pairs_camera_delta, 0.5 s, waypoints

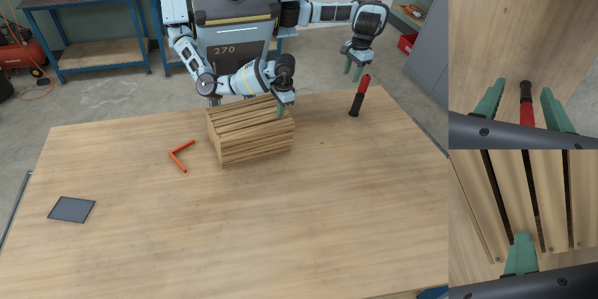R 225 -147 1165, 6 69 72, -31 -68 67, 0. L 509 -299 1163, 4 69 73, -30 -68 66, 52. Base. Camera 931, -4 -68 -73

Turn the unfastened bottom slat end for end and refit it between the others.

R: position x=-4 y=+14 z=+17 rotation rx=+0.7 ry=-0.4 rz=+1.0 | L: position x=+1 y=+2 z=-1 rotation rx=+0.1 ry=+0.0 rz=+0.0 | base forward=+0 left=+0 turn_left=+0.0
